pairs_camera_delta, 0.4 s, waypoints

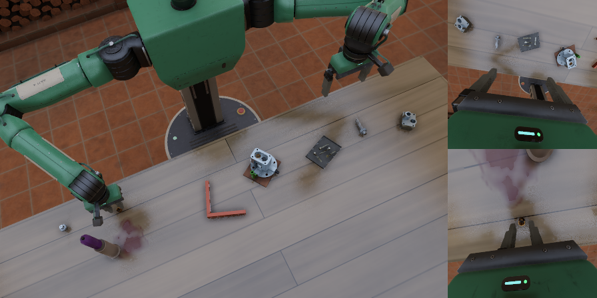R -377 203 1095, 10 46 88, -92 39 -10, 28. L 343 -186 900, 9 46 88, -92 38 -10, 110. Camera 1062, -9 -46 -88

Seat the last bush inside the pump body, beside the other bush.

R: position x=+3 y=+7 z=+11 | L: position x=+0 y=+0 z=+0 rotation rx=+0.0 ry=-0.1 rz=+0.0
